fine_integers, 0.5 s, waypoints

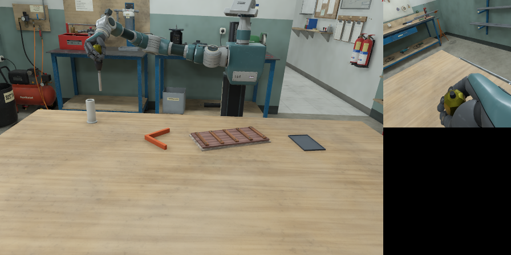R 431 -675 313, 58 47 -66, 60 -80 -4, 0, tips 14 39 122, 24 48 123, 5 50 124, -10 44 55, -22 42 51. Base. Camera 1684 -306 527, -92 2 -38, 1 100 4
43100,-67509,31276,-24954,-8142,-11000,0,1405,3947,12160,2398,4836,12341,537,4989,12353,-1013,4373,5510,-2195,4195,5100,0,0,0

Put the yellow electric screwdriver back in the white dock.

41250,-73735,28520,-25796,-6665,-11407,0,1283,6980,10588,2098,3936,11941,420,3477,11236,-1005,4239,5660,-2119,4127,5132,-3,-28,-6
